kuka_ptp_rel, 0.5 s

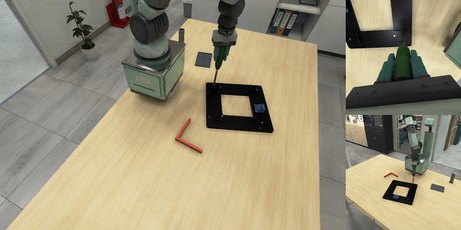R joints 14 24 48 138 -37 31 -53, 276 114 217, 0 0 -100, -89 -46 0, 33. Camera 394 -654 743, -26 55 -79, 91 42 -1

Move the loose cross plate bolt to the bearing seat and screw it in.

PTP_REL {A1 -0.84, A2 0.54, A3 -0.90, A4 0.04, A5 -0.96, A6 -0.50, A7 0.86}
GRIP(0.1)
